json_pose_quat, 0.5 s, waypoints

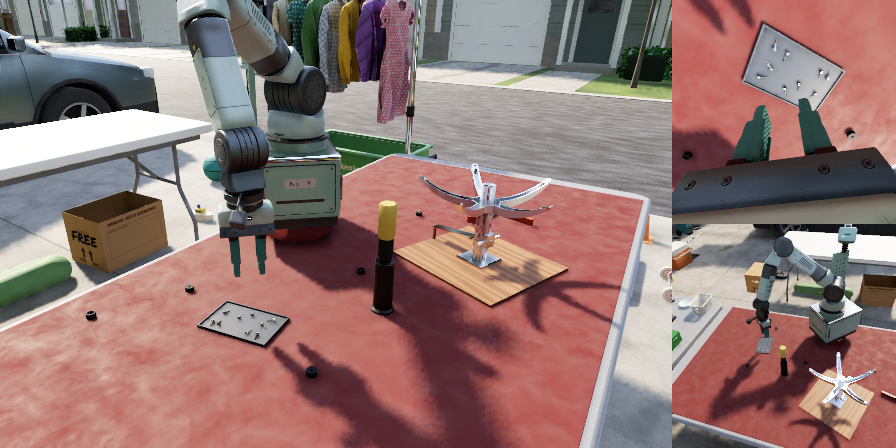R -138 -432 118, 0 0 -100, -100 -5 0, 34. Camera -134 -1239 548, 18 90 -40, 98 -19 1
{"arm": {"position": [-0.138, -0.432, 0.118], "rotation": [0.001, -0.725, 0.688, 0.001], "gripper": 0.034}}

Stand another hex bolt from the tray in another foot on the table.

{"arm": {"position": [-0.137, -0.432, 0.040], "rotation": [-0.002, -0.725, 0.689, 0.001]}}
